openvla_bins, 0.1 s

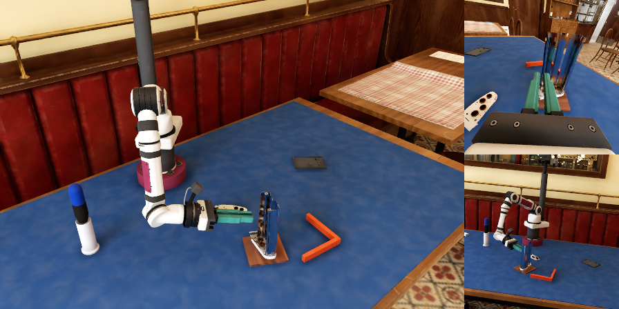R 42 168 1077, 96 8 26, 18 51 -84, 8. Camera 804, 0 -85 -52

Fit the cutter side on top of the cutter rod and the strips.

127 126 126 126 121 139 29
